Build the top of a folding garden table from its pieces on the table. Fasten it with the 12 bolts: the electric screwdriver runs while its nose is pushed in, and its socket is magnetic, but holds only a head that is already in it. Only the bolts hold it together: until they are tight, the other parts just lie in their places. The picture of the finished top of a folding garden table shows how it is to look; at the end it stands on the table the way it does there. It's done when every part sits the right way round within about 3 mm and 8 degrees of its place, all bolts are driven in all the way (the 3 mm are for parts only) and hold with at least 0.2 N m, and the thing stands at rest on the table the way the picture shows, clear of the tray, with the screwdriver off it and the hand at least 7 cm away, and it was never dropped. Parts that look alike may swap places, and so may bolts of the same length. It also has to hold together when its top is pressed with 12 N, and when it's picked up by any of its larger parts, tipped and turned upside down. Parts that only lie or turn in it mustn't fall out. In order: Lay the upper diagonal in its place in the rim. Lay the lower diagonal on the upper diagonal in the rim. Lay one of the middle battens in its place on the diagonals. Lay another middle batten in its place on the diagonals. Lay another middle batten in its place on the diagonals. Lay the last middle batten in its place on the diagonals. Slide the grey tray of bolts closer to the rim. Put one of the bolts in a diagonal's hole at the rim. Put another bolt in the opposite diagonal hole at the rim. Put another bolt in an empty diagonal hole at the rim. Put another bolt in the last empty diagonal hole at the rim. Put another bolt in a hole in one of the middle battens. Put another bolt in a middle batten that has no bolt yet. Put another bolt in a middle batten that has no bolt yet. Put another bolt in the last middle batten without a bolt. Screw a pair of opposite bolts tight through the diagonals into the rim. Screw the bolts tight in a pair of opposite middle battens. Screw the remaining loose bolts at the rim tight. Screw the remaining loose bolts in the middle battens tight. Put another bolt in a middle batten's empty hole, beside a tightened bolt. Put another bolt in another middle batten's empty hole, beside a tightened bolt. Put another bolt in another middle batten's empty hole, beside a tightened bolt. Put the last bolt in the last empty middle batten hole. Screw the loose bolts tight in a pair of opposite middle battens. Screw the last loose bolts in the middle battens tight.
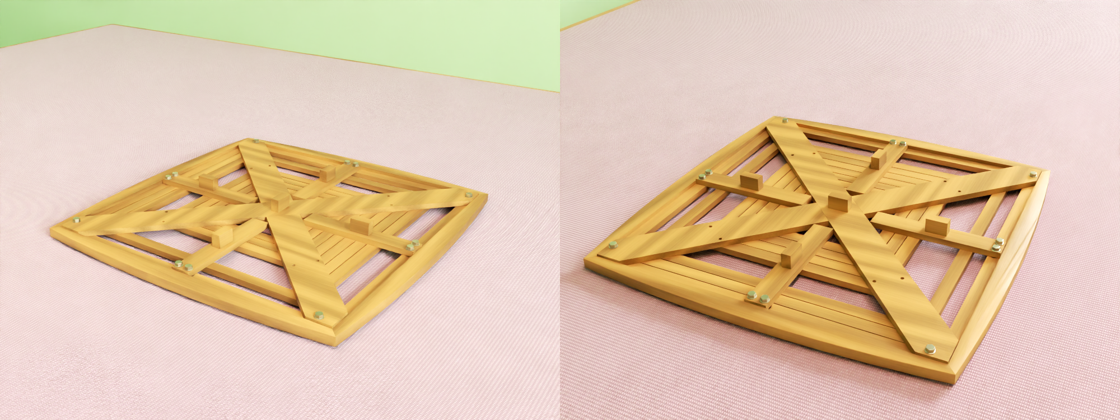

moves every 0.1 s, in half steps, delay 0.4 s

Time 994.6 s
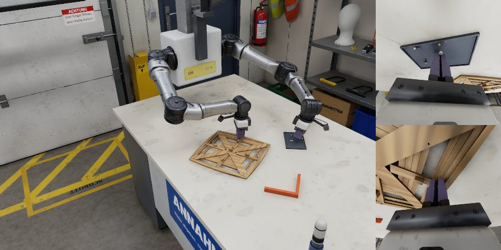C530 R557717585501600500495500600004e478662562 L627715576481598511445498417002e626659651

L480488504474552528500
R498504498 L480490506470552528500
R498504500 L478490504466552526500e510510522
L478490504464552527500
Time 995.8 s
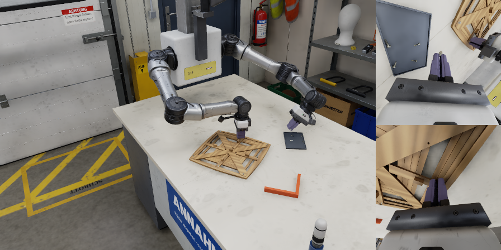C530 R557717585501600500495500600004e478662562 L614705578437578494423439520002e631665662

R500504500 L480488504442534515500
L480490504442532515500e496524518
R500496500 L480490504442528513500
R500488500 L482488504442524513500
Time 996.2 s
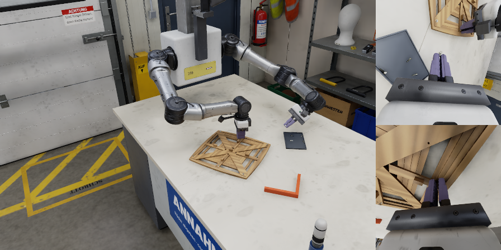C530 R557717585501600500495500600011e478662562 L609702579423563488446446564002e630671665

R500472500 L476490502452520511500
R504456498500500500504 L470494498462516507500
R518440494 L464496495476508504500
R534432492 L462498493
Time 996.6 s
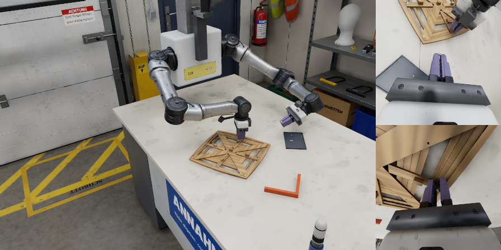C530 R557717585501600500495500600011e478662562 L604698580413545482471482594002e628679670

R550430489 L472500494
R564432487502500500497 L484500496500500500500
R570436485 L492500498
R568444487
